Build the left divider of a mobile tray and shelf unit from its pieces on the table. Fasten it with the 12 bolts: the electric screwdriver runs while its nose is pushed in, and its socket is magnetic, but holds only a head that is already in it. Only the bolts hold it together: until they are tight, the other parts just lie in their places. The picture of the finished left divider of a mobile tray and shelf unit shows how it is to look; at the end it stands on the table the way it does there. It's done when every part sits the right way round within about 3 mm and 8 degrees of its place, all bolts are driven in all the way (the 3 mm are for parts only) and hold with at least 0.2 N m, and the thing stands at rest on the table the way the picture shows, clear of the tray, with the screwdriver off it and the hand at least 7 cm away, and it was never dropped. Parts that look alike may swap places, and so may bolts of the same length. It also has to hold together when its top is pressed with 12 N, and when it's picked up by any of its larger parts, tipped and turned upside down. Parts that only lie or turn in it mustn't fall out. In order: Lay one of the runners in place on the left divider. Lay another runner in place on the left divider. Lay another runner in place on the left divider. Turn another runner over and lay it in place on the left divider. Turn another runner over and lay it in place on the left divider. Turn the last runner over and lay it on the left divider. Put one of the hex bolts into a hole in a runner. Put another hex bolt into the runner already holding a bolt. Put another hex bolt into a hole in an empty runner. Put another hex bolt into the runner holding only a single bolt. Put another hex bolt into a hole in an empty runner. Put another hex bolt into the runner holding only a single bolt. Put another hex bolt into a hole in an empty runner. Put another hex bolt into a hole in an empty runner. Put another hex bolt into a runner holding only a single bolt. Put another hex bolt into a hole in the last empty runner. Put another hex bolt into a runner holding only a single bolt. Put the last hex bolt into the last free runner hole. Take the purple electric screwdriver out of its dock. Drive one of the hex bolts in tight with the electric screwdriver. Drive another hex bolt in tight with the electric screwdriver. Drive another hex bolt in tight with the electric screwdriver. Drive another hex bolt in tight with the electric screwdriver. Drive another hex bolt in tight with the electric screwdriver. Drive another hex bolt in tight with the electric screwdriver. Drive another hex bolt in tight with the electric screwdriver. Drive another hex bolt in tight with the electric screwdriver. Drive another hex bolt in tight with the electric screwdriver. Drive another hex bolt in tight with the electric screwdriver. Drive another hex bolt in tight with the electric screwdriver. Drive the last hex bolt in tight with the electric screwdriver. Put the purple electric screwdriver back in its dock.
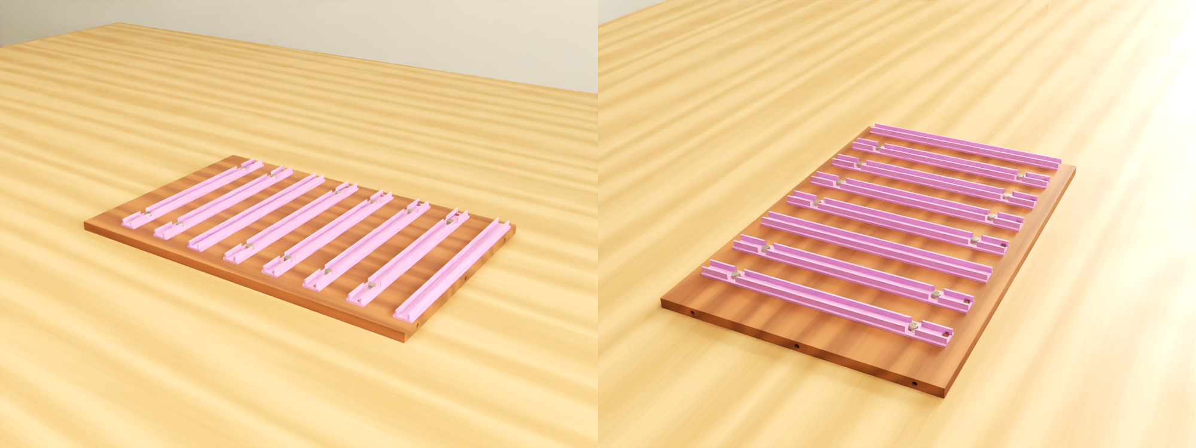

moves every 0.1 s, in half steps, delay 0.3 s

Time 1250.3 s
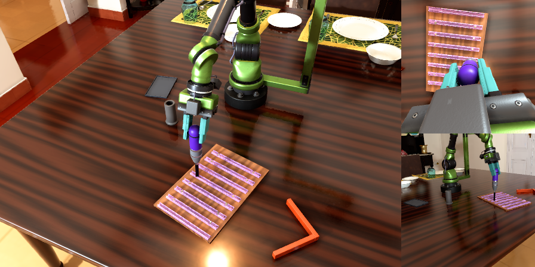C543 R491661417484595472407496536035e531579499

R509502487
hold
R500498498498500500500
hold
hold
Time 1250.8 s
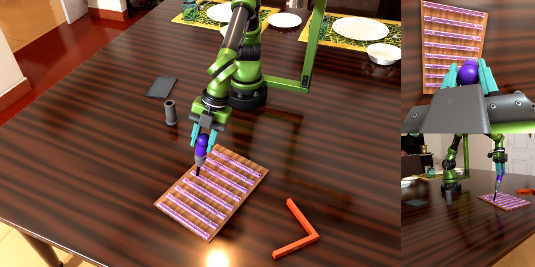C543 R496662411474596486408480535035e534582489

hold
R504500492502498502500
R511504483507498508500
R518508475513500513500
R520510473517500515500
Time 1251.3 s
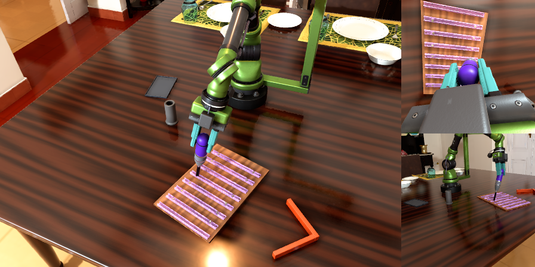C543 R496662411474596486409480535035e534582489

R520512473517498513500
R515512477515498513500
R511510481511500511500
R507506486506500506500
R502502492
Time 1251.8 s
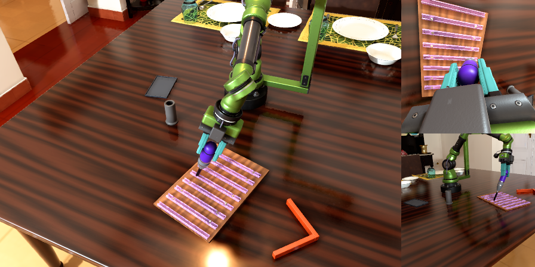C543 R500665406464593500411466531035e538589478

R500500496500498502500
R500496496
R502490496
R502486496496500500500
R502486498
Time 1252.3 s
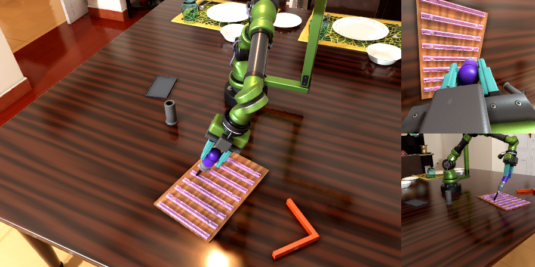C543 R502666403459591506413459528035e541594473

R504484504492498498500
R510478505486496495500
R520474505478496493500
R528472506471496490500
R536472506463496488500
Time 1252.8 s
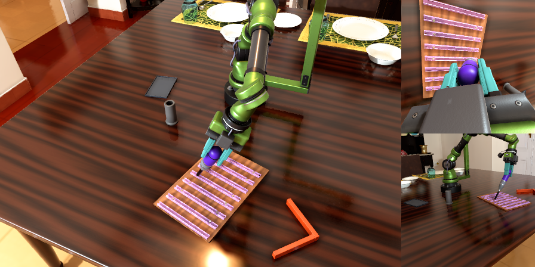C543 R502664402460591504413460529035e541592475

R542478507459496489500
R542488509460498492500
R536494508464498492500
R526496508472498494500
R520498507482500495500
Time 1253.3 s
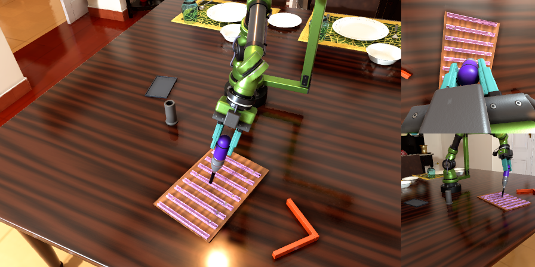C543 R509658404468592477409477534035e540581492

R512498507490500497500
hold
R500498500498500500500
hold
R500498500
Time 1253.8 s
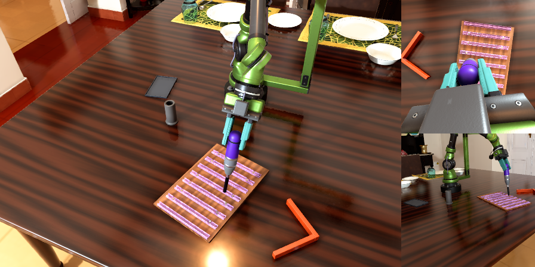C543 R516657406474585454408492537035e540577503

hold
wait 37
R503500490
R503502480
R504506472
R502510468
